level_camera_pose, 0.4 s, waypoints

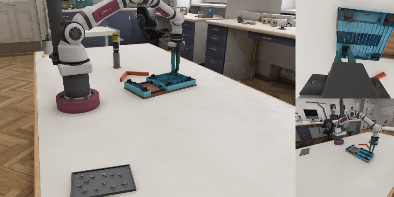R 141 361 1292, 0 100 0, -82 0 -57, 17. Camera 1186, 0 38 93, 100 0 0
R535590573500600500418500443017

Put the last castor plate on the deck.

R532592578500600500418500443014
